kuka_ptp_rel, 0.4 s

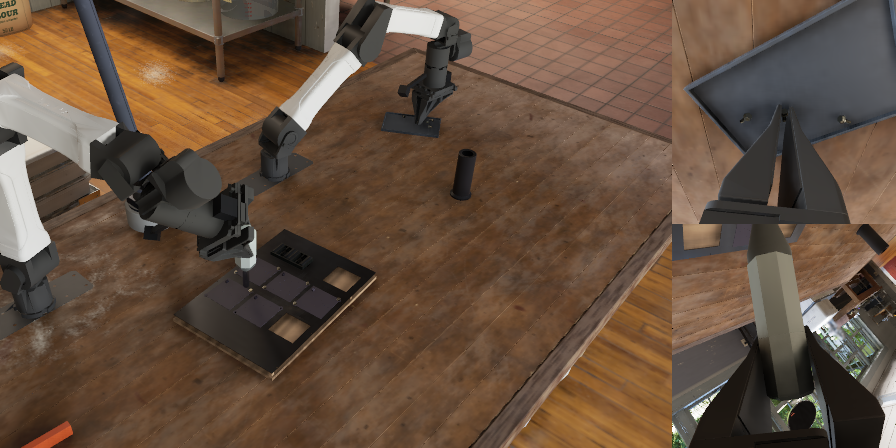R joints 16 0 101 37 50 0, 392 -91 202, 32 76 -56, -63 62 47, 34. L joints -77 51 55 74 90 5, 164 721 18, 1 0 -100, -99 15 -1, 6. Camera 1034 -653 883, -51 62 -60, 75 66 4

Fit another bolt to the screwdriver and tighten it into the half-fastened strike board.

R: GRIP(23.8)
L: PTP_REL {A1 0.00, A2 0.00, A3 0.34, A4 -0.20, A5 0.00, A6 0.00}
L: GRIP(5.4)
